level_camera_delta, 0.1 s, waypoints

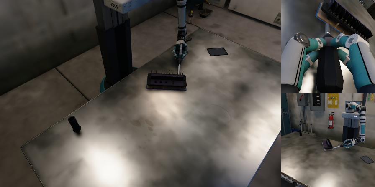R 292 916 1141, -16 29 -94, -92 29 24, 26, tips 0 -20 145, 20 -6 145, 12 18 146, -13 18 146, -21 -6 145. Base. Camera 973, -1 76 65, 100 1 0

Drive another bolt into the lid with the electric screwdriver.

R500496503500500500486t498523485i468508477m467472466r527466462l537518467 B500500500
